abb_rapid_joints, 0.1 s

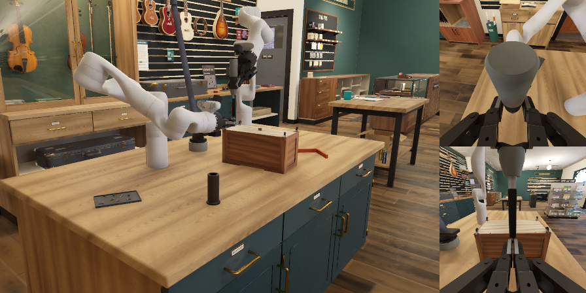R joints -68 72 -62 106 -20 65 121, 413 -256 236, -8 99 -11, 100 8 0, 2. L joints 50 21 7 87 -50 40 -112, 409 -224 383, 11 -75 -65, -99 -13 -1, 30. Camera 1226 -1304 464, -62 75 -24, 77 64 1
T_ROB_R: MoveAbsJ [-67.5,71.5,-62.1,105.8,-20.5,65.3,121.3], vmax, fine, tool0;
T_ROB_R: g_MoveTo 1.8;
T_ROB_L: MoveAbsJ [50.3,20.9,6.9,86.8,-49.6,40.2,-112.5], vmax, fine, tool0;
T_ROB_L: g_MoveTo 30.3;

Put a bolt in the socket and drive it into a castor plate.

T_ROB_R: MoveAbsJ [-67.5,71.6,-62.2,105.8,-20.6,65.3,121.3], vmax, fine, tool0;
T_ROB_R: g_MoveTo 0.0;
T_ROB_L: MoveAbsJ [50.0,21.0,6.6,87.0,-50.1,40.1,-112.0], vmax, fine, tool0;
T_ROB_L: g_MoveTo 0.0;
